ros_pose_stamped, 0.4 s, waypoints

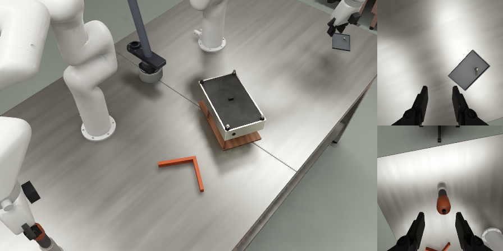R 340 -718 245, 0 0 -100, -99 16 0, 55. L 479 642 118, -15 6 -99, 37 93 0, 44. Camera 857 -725 1065, -41 46 -79, 74 67 0
right_pose: {position: {x: 0.3397, y: -0.7178, z: 0.2455}, orientation: {x: -0.647, y: 0.763, z: 0.000, w: 0.002}}
right_gripper: {position: 0.0552}
left_pose: {position: {x: 0.4792, y: 0.6424, z: 0.1178}, orientation: {x: -0.188, y: -0.979, z: -0.015, w: 0.081}}
left_gripper: {position: 0.0440}

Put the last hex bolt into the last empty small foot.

right_pose: {position: {x: 0.3397, y: -0.7177, z: 0.2456}, orientation: {x: -0.647, y: 0.763, z: 0.000, w: 0.003}}
left_pose: {position: {x: 0.4852, y: 0.7562, z: 0.0676}, orientation: {x: -0.103, y: -0.991, z: -0.010, w: 0.081}}
